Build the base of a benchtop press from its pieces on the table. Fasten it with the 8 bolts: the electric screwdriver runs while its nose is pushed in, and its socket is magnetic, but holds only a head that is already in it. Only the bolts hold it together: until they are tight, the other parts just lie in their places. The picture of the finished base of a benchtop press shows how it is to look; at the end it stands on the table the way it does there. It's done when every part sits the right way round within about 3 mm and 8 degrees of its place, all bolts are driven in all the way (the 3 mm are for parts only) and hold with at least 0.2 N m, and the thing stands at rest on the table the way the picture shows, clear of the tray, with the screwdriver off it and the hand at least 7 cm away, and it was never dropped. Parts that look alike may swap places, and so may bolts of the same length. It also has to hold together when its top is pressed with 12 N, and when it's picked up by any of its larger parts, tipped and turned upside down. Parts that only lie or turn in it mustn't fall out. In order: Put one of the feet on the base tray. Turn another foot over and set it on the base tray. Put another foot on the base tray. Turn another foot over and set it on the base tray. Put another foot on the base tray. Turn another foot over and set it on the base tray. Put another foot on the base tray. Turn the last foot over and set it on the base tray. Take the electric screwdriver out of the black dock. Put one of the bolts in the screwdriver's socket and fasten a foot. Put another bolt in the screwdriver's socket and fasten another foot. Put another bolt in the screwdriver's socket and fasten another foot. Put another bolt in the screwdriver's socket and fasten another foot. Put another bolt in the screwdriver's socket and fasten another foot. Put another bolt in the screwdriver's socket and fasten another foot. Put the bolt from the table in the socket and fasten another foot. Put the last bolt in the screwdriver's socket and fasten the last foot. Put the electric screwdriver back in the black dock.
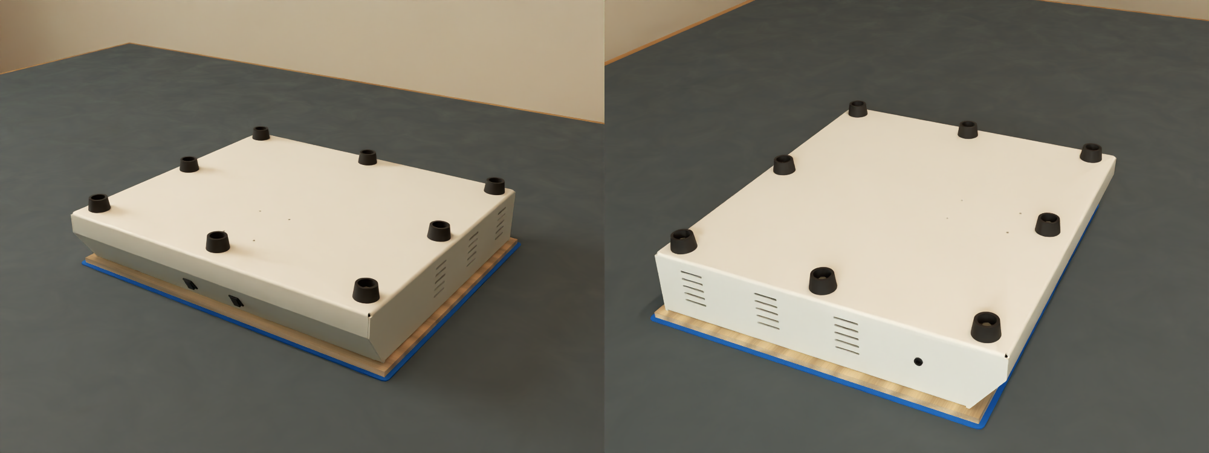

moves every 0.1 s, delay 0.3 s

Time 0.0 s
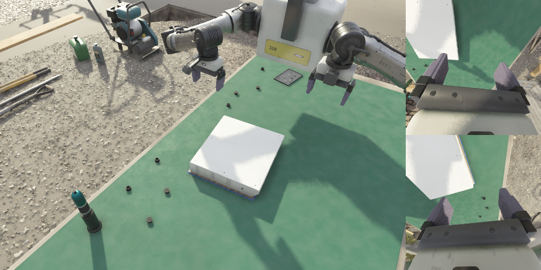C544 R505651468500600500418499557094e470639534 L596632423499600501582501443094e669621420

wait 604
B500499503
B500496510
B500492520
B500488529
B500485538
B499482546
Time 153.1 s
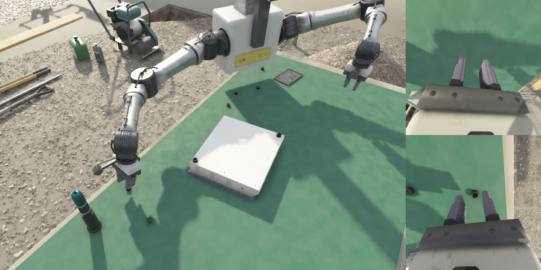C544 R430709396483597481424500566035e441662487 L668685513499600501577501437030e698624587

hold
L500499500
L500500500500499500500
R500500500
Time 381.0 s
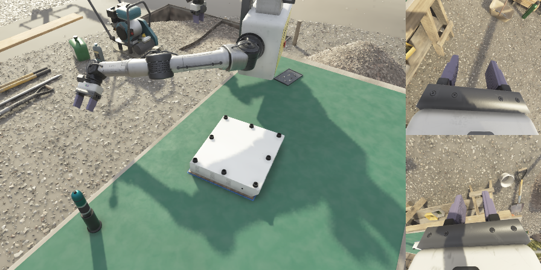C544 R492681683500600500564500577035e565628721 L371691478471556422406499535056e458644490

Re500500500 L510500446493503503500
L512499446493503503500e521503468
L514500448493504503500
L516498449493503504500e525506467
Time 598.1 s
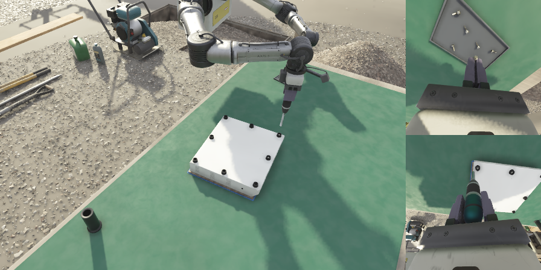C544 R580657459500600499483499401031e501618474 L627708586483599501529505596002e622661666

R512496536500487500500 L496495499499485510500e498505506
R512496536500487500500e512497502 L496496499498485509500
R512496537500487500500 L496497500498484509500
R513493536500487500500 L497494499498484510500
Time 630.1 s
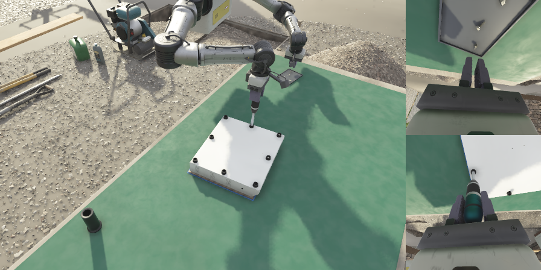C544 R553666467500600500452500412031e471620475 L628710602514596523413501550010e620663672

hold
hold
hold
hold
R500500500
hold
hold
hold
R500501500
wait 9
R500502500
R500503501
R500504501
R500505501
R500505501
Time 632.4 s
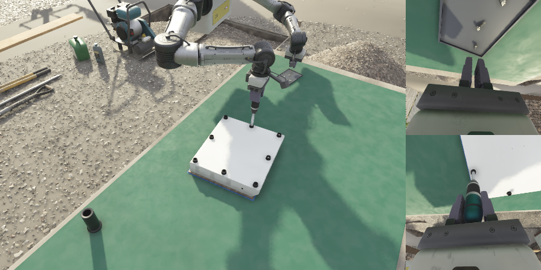C544 R553666467500600500452500412031e471620475 L628710602514596523413501550010e620663672

hold
hold
R499504501
hold
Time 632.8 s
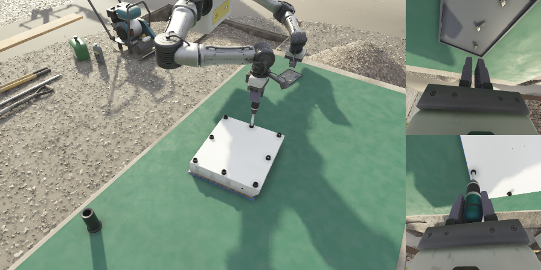C544 R553667467500600499452500412031e471620475 L628710601514596523413501550010e620663672

hold
R500504501
hold
hold
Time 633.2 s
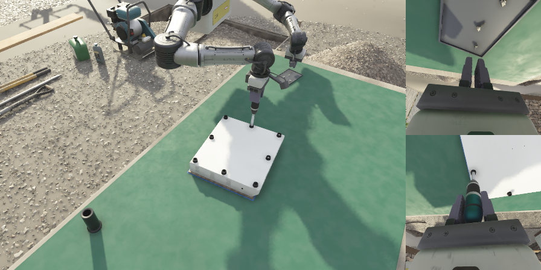C544 R553667467500600499452500412031e471620475 L628710601514596523413501550010e620663672

R500504501
hold
R500504501
R500505501
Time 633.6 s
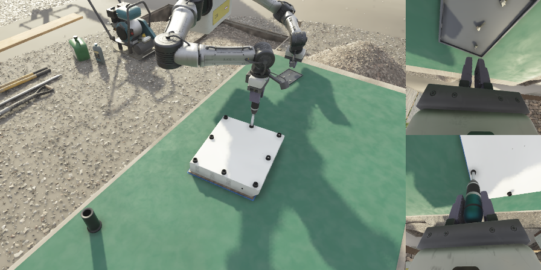C544 R553667467500600499452499412031e471620475 L628710601514596523413501550010e620663672

hold
hold
hold
hold
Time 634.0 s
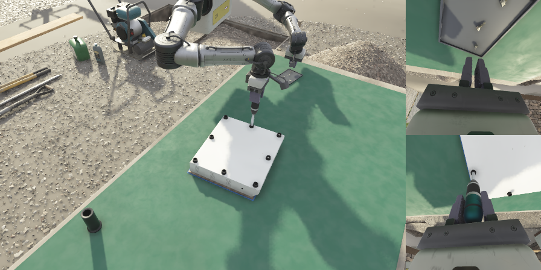C544 R553668467500600499452499412031e471620475 L628710601514596523413501550010e620663672

R499504501
hold
hold
R500504501
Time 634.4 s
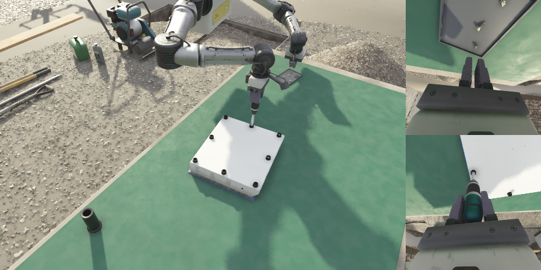C544 R553668467500600499452499412031e471620475 L628710601514596523413501550010e620663672

hold
hold
R499505501
hold
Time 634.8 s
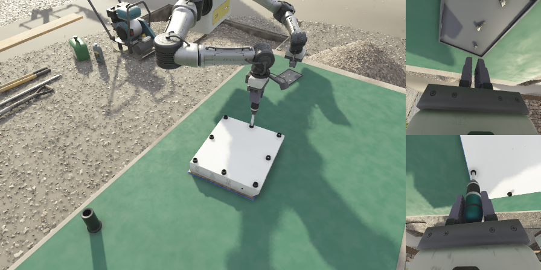C544 R553668468500600499452500412031e471620475 L628710601514596523413501550010e620663672

hold
hold
hold
hold
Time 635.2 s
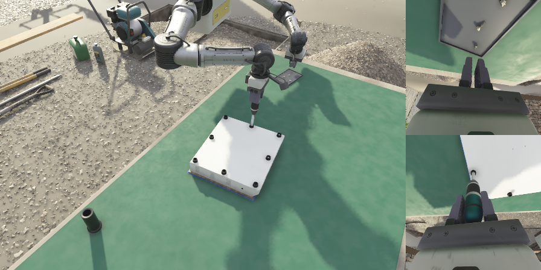C544 R553668467500600499452500412031e471620475 L628710601514596523413501550010e620663672

hold
hold
hold
hold
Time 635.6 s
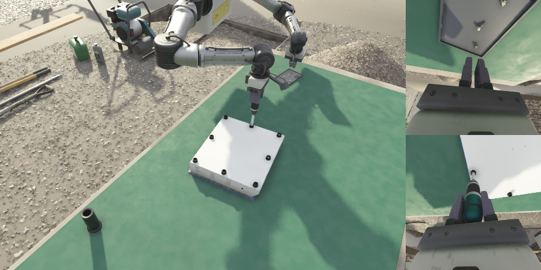C544 R553668468500600499452500412031e471620475 L628710601514596523413501550010e620663672

hold
hold
hold
hold
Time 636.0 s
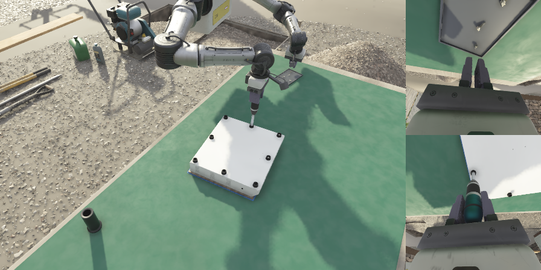C544 R553668468500600499453500412031e471620475 L628710601514596523413501550010e620663672

hold
hold
hold
hold
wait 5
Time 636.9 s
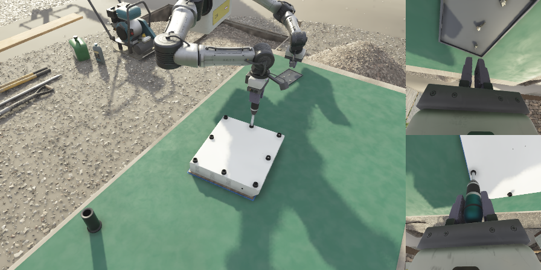C544 R553668468500600499452500412031e471620475 L628710601514596523413501550010e620663672

hold
hold
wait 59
R500503501 L500501501
R500497501 L500506501500499500500
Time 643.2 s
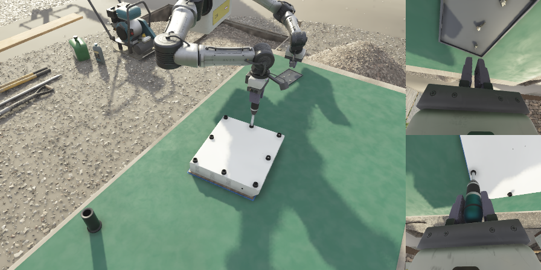C544 R553668468500600499452500412031e471620475 L628710601514596523413501550010e620663672

R499491501 L500513502500498500500
R499484501 L500516501
R500477500 L500515500500499500500
R500480499 L500511499
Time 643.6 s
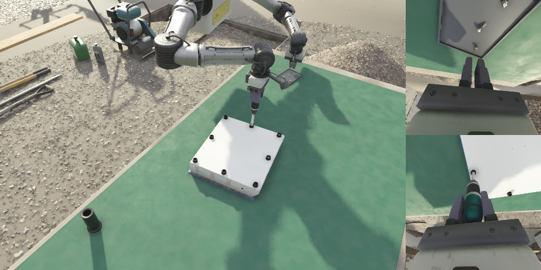C544 R553667468500600499452499412031e471620475 L628712602514596523413501549010e620664672

R500486500 L500507499
R501491500 L500504500
R501496500
hold
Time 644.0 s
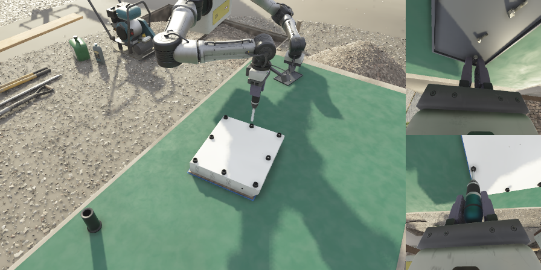C544 R552659468500600500452500412031e471619475 L628718602514596524412501548010e619666672

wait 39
L500503500500500500490
hold
hold
hold
hold
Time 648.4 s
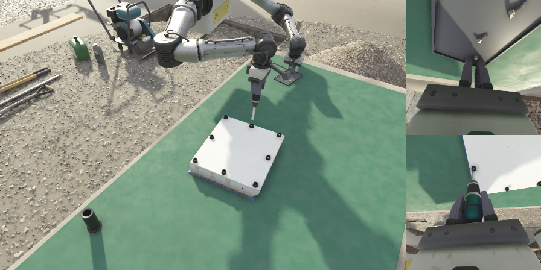C544 R553658468500600500452500412031e471618475 L628718602513596523412501548010e618667672

hold
hold
R503499505500498500500 L500496500
R507499512500495500500 L499488500
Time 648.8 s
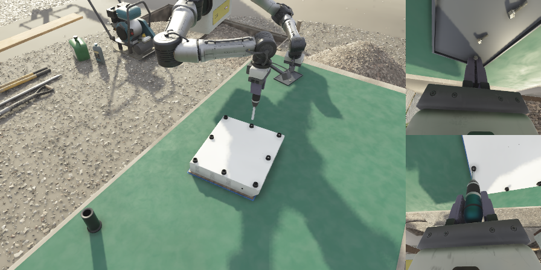C544 R553658468500600500452500412031e471618475 L628718602513596523412501548002e618667672

R513498521500492500500 L499484498496499502500
R518498528500489500500 L498487495491498504500
R522498534500486500500 L497492493488497506500
R524498539500484500500e527499497 L496495492485496508500e498502514
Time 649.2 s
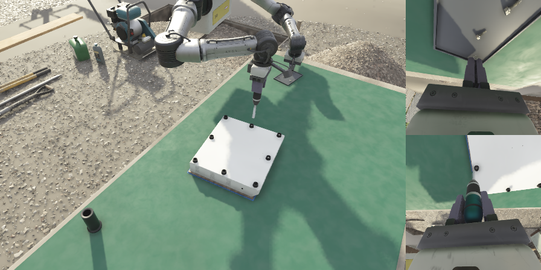C544 R554658472500600499457500410031e472619475 L628714602513597522412501548002e619666672

R525498541500483500500 L495496491484496508500
R526498542501483500500 L495496490483496508500
R526498542501482500500 L495496490483496508500
R526498542500482500500 L495496490483496507500
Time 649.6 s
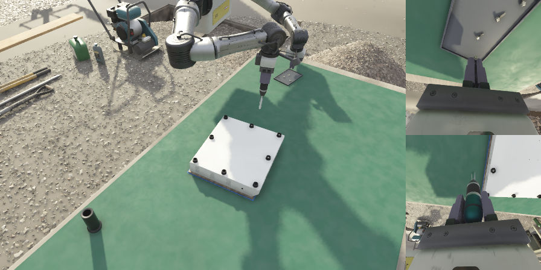C544 R564657487500600499478499402031e482619474 L626711598503600503410501543002e618666677

R526498542500483500500 L496496491483496507500
R526498542500483500500e541498506 L496495491483497507500
R526498542500483500500 L496495491483497507500e492508515
R525497541500483500500 L496495491483496506500
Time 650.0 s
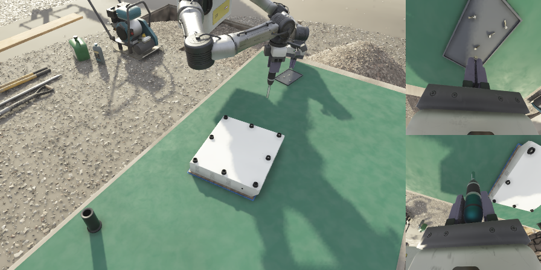C544 R575657506500600499505499400031e498620474 L624709594493597478407502537002e615670684

R525497541500483500500 L496494490483496506500
R525499542500483500500 L495496491483496506500
R526498541501483499500 L496494491482496506500
R526498541501483499500 L497494491482496505500
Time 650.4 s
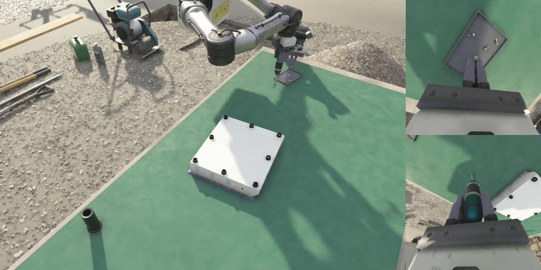C544 R586656525500600499531499405031e516619478 L622706590486587453405502531002e612673690

R526498542500483500500 L497494491483496505500
R526498542500483500500 L497494492483496505500
R526498542500483500500 L497494493484496505500
R525498542500483500500 L497495494486497504500
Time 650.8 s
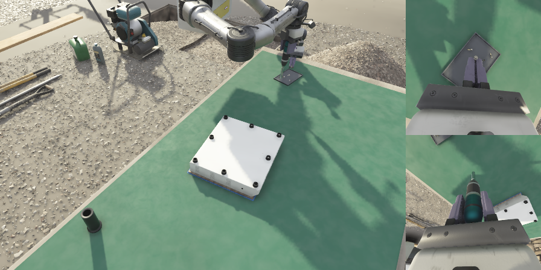C544 R597655544500600500554500416031e535620487 L621704586483570431403501525002e606679695

R525498542500483499500 L498496495489498503500
R525497540500483499500 L499497496492498502500
R523497536500485500500
R519498531500487500500e522495528
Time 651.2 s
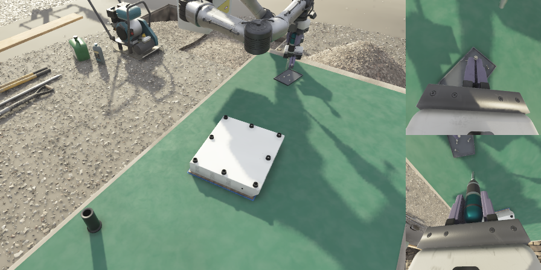C544 R608655563500600500574500433031e552620500 L619701583483552416402500520002e599684698

R515499524500490499500 L500500500499500500500
R510498516500493499500
R505499509500496500500 L500500500
R502499503
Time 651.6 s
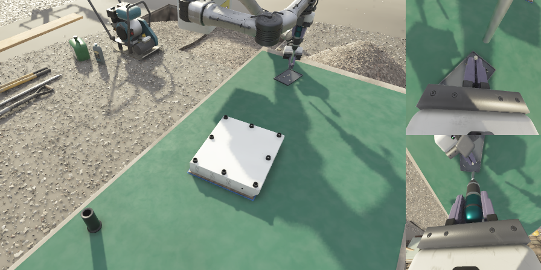C544 R617654578500600500587500451031e564618514 L619701582483547413402500519002e597686698

hold
hold
hold
hold
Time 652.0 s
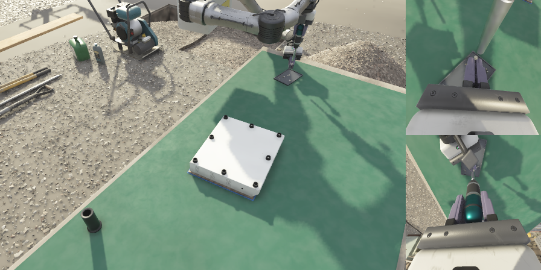C544 R619654581500600500589500455031e567618519 L619701582483546413402500519002e597686698

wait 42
R501501500
R501505501
R501507501
R501506500
R500504499
R500503499
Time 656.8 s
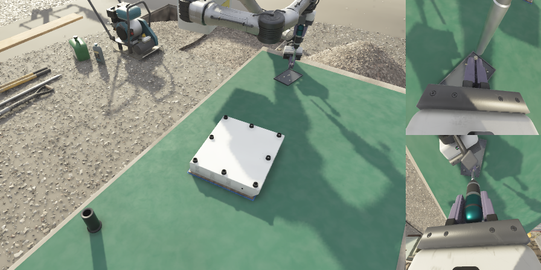C544 R619655581500600500589500455031e567619519 L619701582483546413402500519002e597686698

R500503500
R500502500
R500501500
R501501500
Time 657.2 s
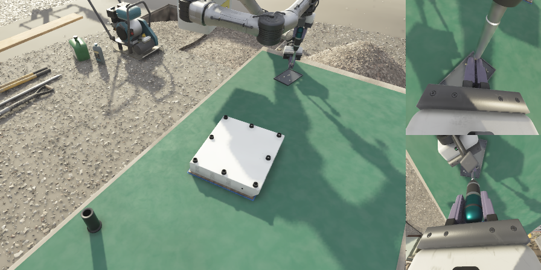C544 R619658581500600500589500455031e567620519 L619701582483546413402500519002e597686698

R501501500
R500501500
R500501500500502500500
R500501500500506500500
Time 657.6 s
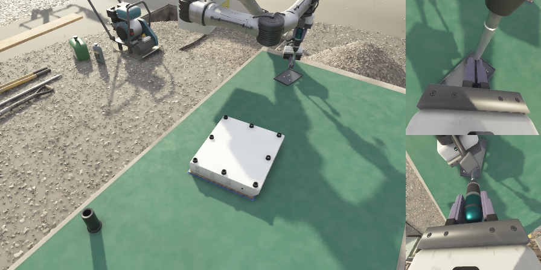C544 R619659581500600500589500455031e567621519 L619701582483546413402500519002e597686698

R500500500500511500500
R500500500500516500500
R500500500500518500500
R500500500500519500500
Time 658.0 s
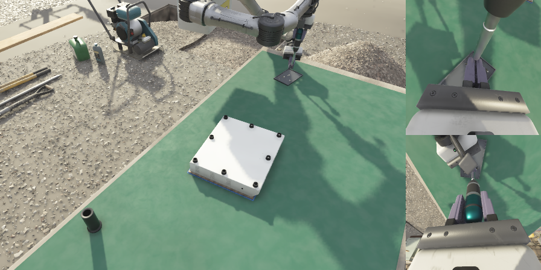C544 R619659581500600500587500451031e567621519 L619701582483547413402500519002e597686698

R500500500500519500500e500498499
R501500500500519500500 Le502496501
R501499500500519500500e500500500
R501498500500519499500 Le499494500
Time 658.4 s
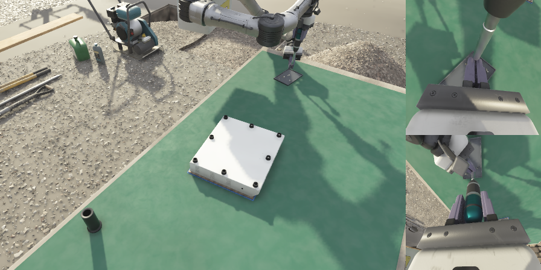C544 R619659581500600499572499430031e567621519 L619701582483546413402500519002e597686698

R500501500500519500500
R500498500500519500500
R500501500500519500500
R500499500500518499500 L500499500
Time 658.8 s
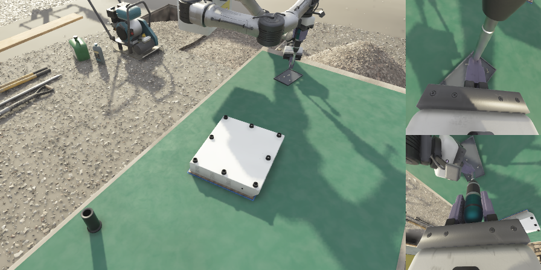C544 R619660581500600499548499412031e567621519 L619701582483546413402500519000e598686698

R501499500500518499500
R501499500500519500500
R500499500500519500500
R500499500501519500500
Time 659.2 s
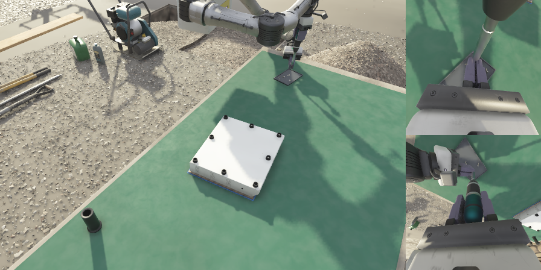C544 R619660581501600499521499402030e567621519 L619701582483546413402500519001e598685698

R500500500501519500500
R500500500500519500500
R501499500500514500500
R501499500500501500500
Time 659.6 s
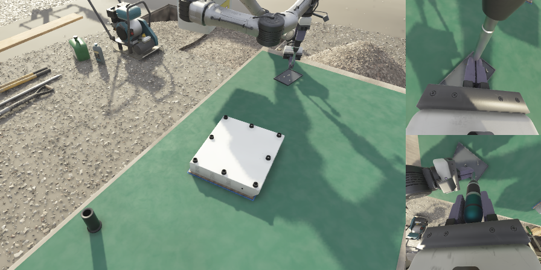C544 R620659581500600499492499400031e567621519 L619701582483546413402500519002e598685698

R500500500500493500500
R500500500500495499500
hold
hold
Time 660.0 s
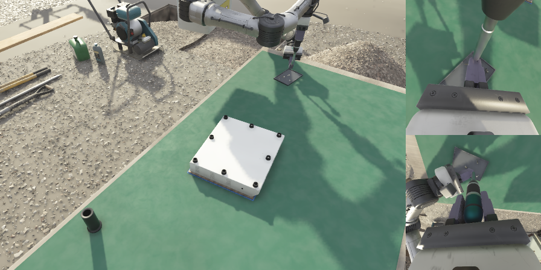C544 R620659581500600499475499403031e567622519 L619701582483546413402500519000e598685698

hold
hold
hold
hold
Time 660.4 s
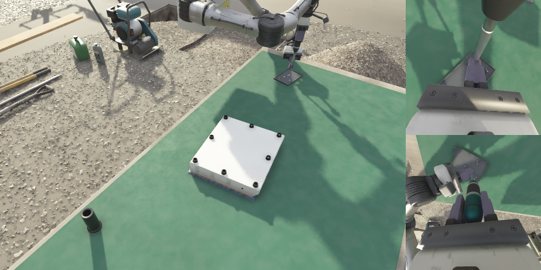C544 R620660581500600498479499402031e567622519 L619701582483546413402500519000e598685698

hold
hold
hold
L500500500500500500514
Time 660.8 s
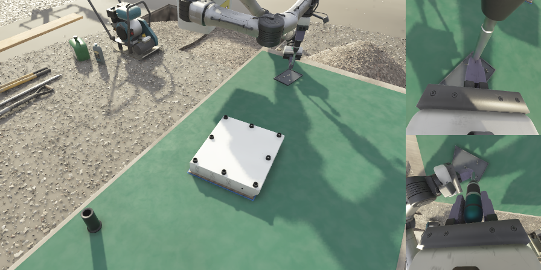C544 R620660581500600498479498402031e567622519 L619701582483546413402500519000e598685698

L500500499
hold
hold
hold
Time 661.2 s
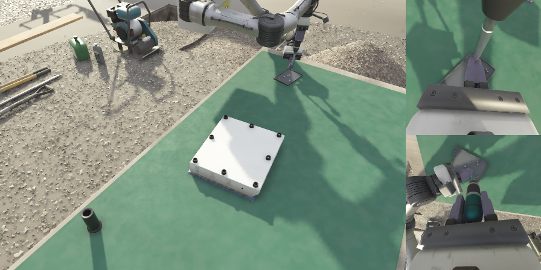C544 R620660581500600498479498402031e567622519 L619701582483546413402500519000e598685698

hold
R500499500
hold
hold
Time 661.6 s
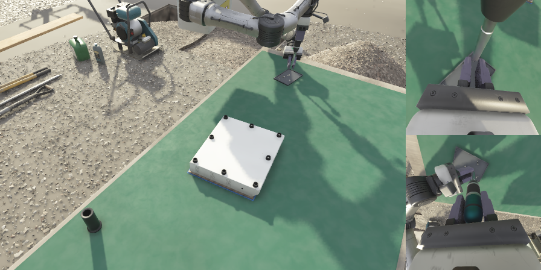C544 R620660581501600499480499402031e567622519 L619701582483546413402500519014e598685698

R500496500
R500492500
R500488500
R500486500
R500487500
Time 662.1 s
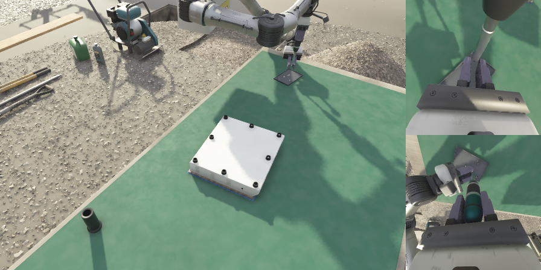C544 R620659581501600499479499402031e567622519 L619701582483546413402500519014e598685698

R500489500
R500493500
R501496500
hold
